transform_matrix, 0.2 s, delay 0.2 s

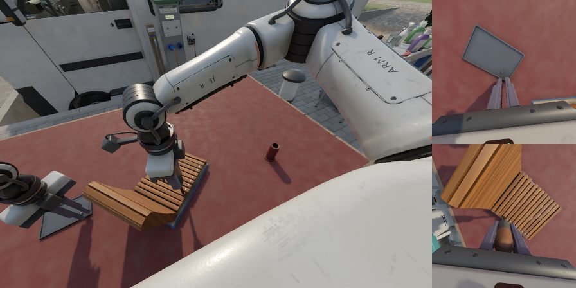R 371 -11 151, 0 0 -100, 95 -30 0, 33. L 453 317 32, -4 -4 -100, 70 -71 0, 10. Base. Head -25 50. Camera 139 -33 555, 58 -27 -77, -42 -91 0
right matrix: 0.303 0.953 0.003 0.371 0.953 -0.303 -0.002 -0.011 -0.001 0.003 -1.000 0.151; gripper: 0.033
left matrix: 0.713 0.700 -0.037 0.453 0.699 -0.714 -0.038 0.317 -0.053 0.002 -0.999 0.032; gripper: 0.010
base: 0.000 0.000 0.000
head: -0.438 0.872

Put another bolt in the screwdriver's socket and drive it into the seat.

right matrix: 0.303 0.953 -0.001 0.371 0.953 -0.303 0.001 -0.012 0.001 -0.001 -1.000 0.146; gripper: 0.000
left matrix: 0.713 0.700 -0.037 0.453 0.699 -0.714 -0.038 0.317 -0.053 0.001 -0.999 0.032
